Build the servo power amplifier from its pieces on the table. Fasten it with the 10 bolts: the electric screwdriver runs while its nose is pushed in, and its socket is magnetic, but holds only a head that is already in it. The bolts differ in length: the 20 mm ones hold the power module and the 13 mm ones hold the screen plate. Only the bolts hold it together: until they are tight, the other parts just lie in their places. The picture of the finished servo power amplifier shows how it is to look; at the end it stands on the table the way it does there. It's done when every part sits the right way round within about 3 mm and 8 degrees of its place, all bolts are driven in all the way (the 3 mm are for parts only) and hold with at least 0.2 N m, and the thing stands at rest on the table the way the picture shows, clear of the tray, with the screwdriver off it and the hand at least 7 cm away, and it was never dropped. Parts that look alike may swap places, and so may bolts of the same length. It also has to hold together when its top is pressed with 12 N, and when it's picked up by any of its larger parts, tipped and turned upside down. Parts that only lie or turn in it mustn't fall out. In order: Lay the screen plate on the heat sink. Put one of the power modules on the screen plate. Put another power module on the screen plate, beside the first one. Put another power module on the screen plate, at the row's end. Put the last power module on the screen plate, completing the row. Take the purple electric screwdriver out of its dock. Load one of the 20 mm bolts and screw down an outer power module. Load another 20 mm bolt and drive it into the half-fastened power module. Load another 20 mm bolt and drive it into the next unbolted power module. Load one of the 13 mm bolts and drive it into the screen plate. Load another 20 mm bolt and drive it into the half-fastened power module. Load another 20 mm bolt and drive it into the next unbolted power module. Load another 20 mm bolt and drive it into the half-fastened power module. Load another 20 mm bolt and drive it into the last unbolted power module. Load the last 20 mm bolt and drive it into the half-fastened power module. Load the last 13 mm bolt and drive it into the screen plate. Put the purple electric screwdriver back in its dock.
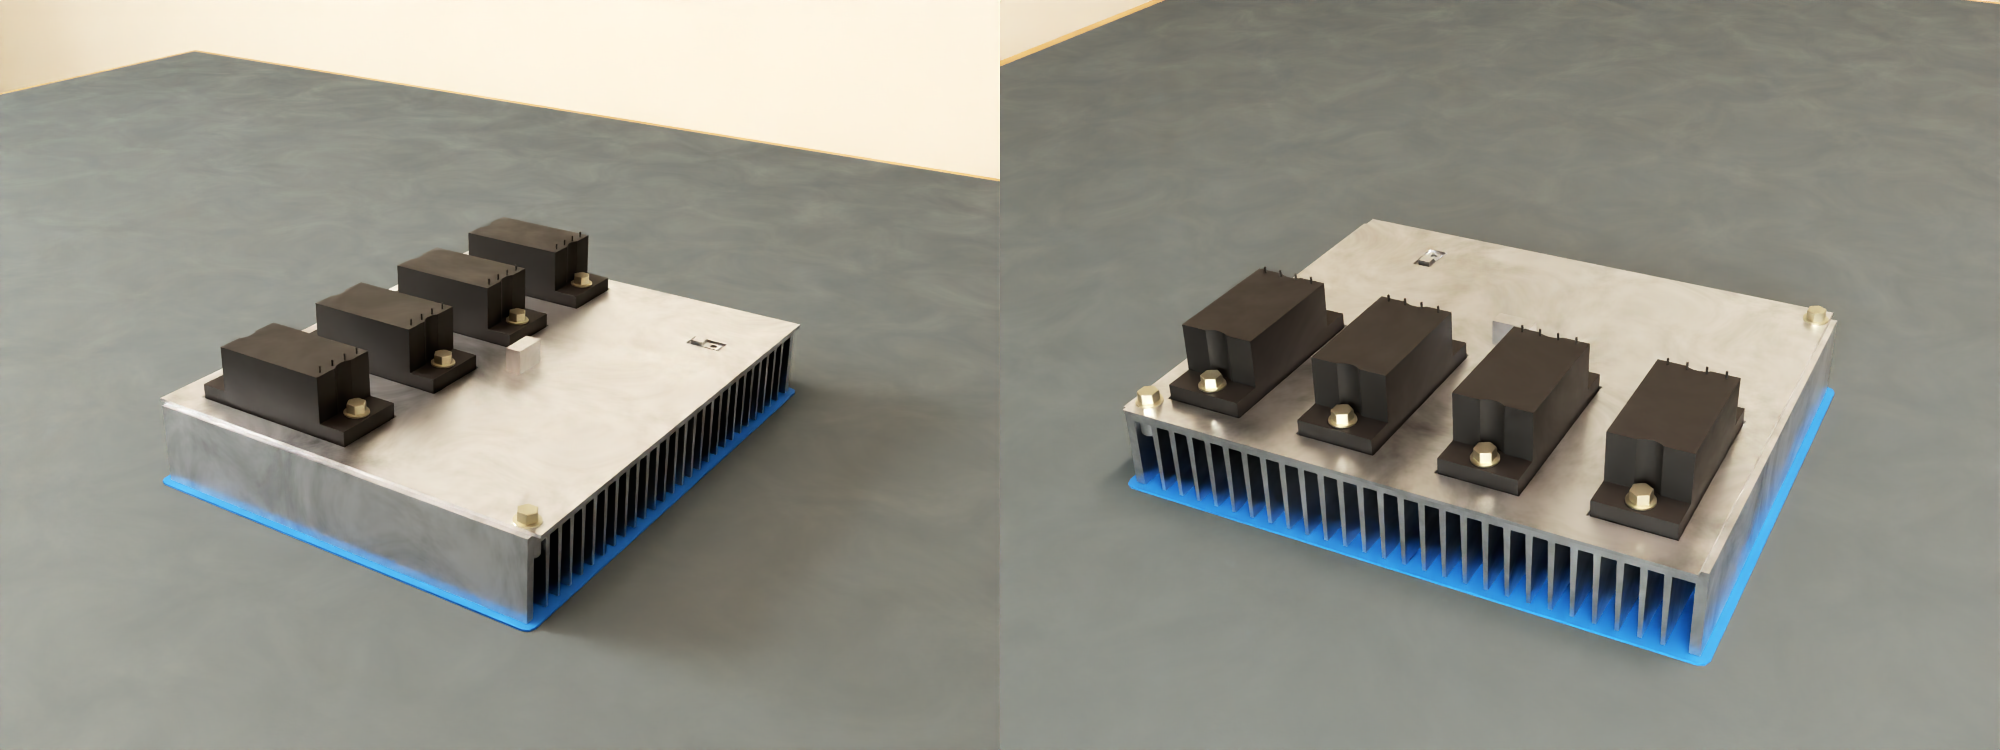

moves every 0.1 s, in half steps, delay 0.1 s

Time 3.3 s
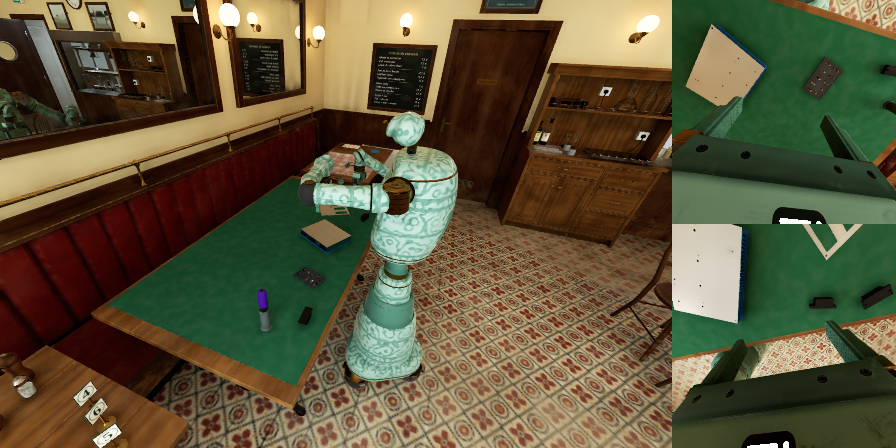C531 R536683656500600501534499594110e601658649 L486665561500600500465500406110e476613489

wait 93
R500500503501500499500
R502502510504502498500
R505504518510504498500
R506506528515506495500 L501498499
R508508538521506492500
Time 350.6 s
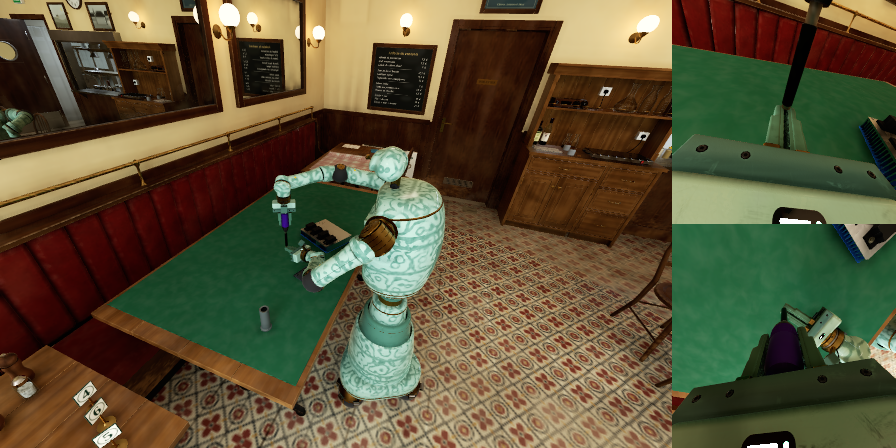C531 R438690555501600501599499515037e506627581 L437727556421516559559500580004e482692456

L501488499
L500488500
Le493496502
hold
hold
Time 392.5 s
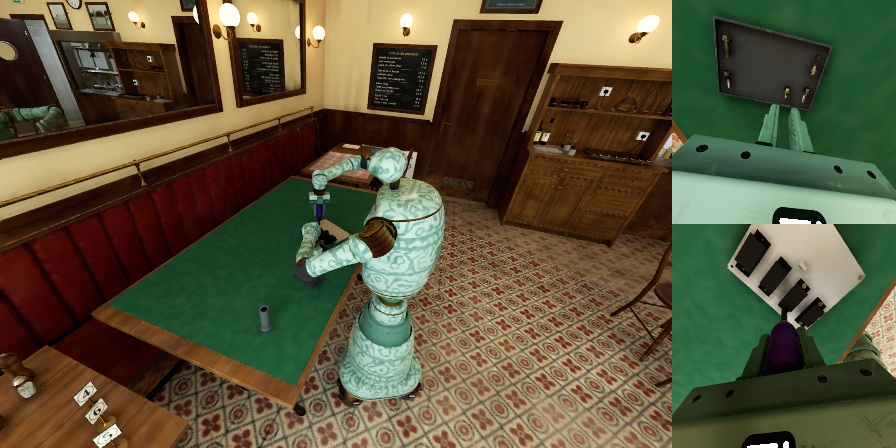C531 R479698599501600500599499516037e542626631 L473741536500600500424500565015e475684464

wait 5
R501498499 L503498497
R501500499 L504498496
R501500496 L505500494500498500500
R500500497 L507500493
R501500499 L507500490
R501502499 L508498488500498500500
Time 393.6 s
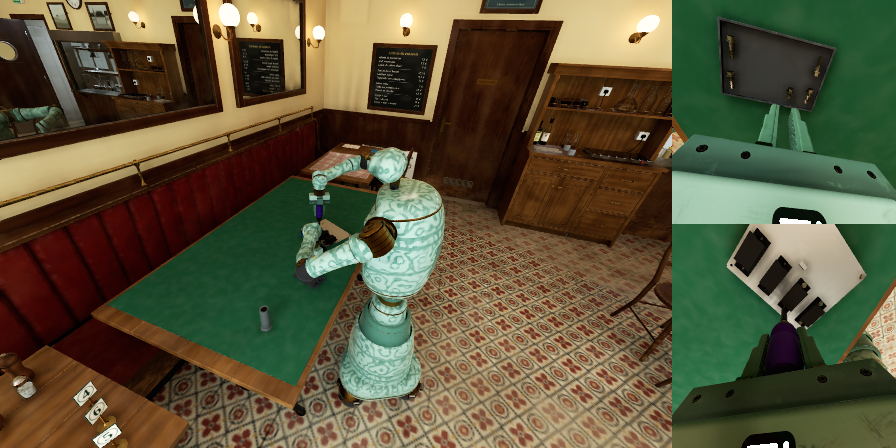C531 R479699599501600500599499516037e542627631 L474741535500600500423500564015e475684463

R501504499 L510498490
R501504499 L508500491
R500504500 L508500491
R500506500 L508500491500498500500
R500506500 L507500493
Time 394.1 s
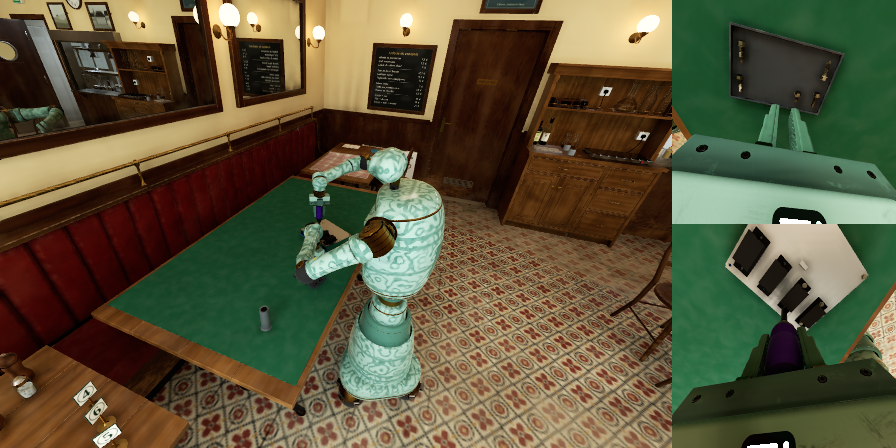C531 R479701599501600500599499516037e542628631 L476741532500600500422500563015e475684460

R503506500 L507500493500498500500
R503506500 L508500491
R501506499 L510500490
R501504499 L510500490500498500503
R501504499 L510500490
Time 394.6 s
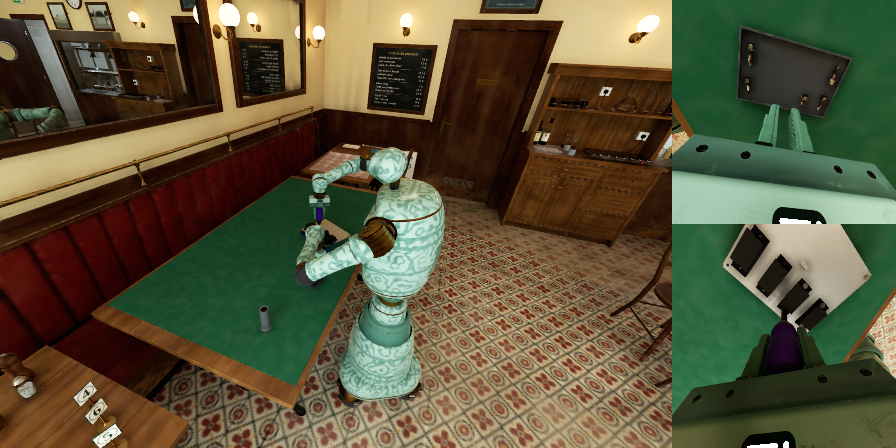C531 R479703599501600500599499515037e541629631 L478741530500600500422500562015e475685458

R500508500 L508500491500498500497
R500510500 L505498494
R500510500 L505498494
L507500493
R500508500 L508500491500498500500
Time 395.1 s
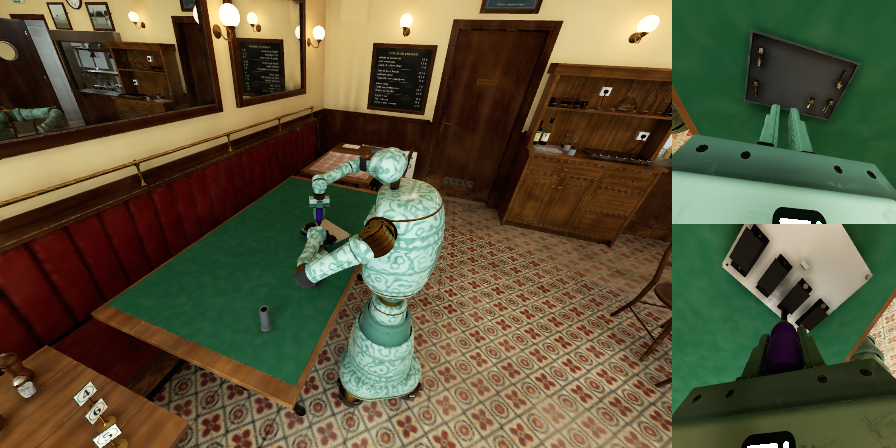C531 R479704599501600501599499515037e541630631 L480741528500600501421500561013e475685456

L508498491
L508498491
L508500491
L508502491500498500500
R501508499 L508502491
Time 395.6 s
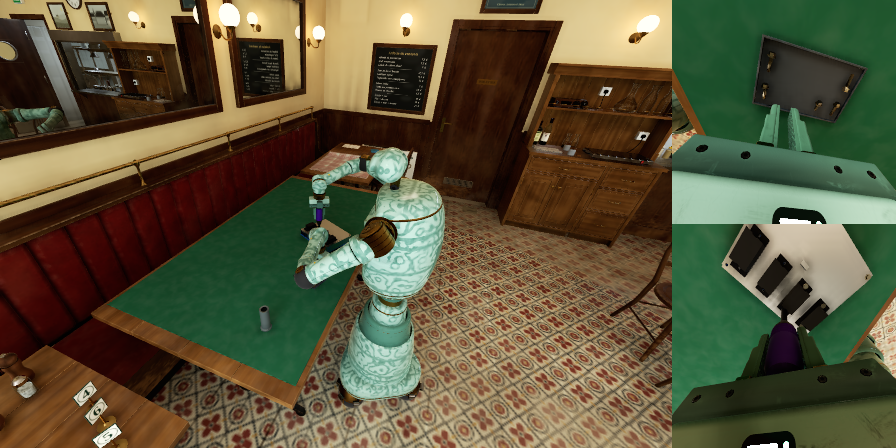C531 R479704599501600501599499515037e541630631 L483741526500600501420500560013e475685454

L508500491
R500508500 L508500491499498499500
R500508500 L508500491
R500508500 L507500493500498500500
L507500493500498500503
